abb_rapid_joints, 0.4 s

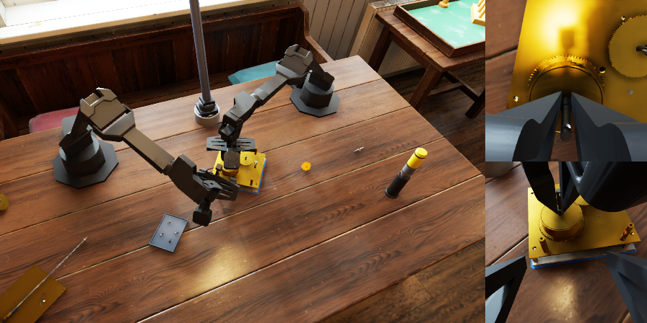R joints 33 33 75 46 88 -113, 369 -98 117, -54 51 -68, 68 73 0, 60. L joints 65 45 48 0 87 -138, 293 -34 78, 0 0 -100, 39 92 0, 7. Camera 937 -359 1001, -54 31 -78, 42 91 7
T_ROB_R: MoveAbsJ [32.8,32.8,75.3,45.7,87.6,-112.8], vmax, fine, tool0;
T_ROB_R: g_MoveTo 60.0;
T_ROB_L: MoveAbsJ [65.1,45.1,47.9,0.0,86.7,-138.1], vmax, fine, tool0;
T_ROB_L: g_MoveTo 7.3;

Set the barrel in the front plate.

T_ROB_R: g_MoveTo 60.2;
T_ROB_L: MoveAbsJ [64.8,45.4,47.4,0.2,87.0,-138.3], vmax, fine, tool0;
T_ROB_L: g_MoveTo 0.0;
